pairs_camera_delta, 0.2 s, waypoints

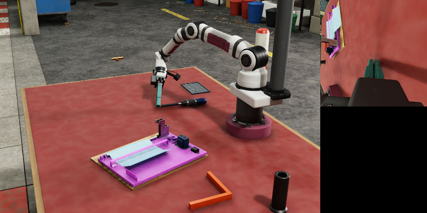R -9 -11 1776, -6 90 -43, -15 42 90, 2. Camera 1456, -2 -92 -38

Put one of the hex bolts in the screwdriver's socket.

position x=+1 y=+2 z=+1 rotation rx=-7.1 ry=+0.9 rz=-1.2 grip=-2
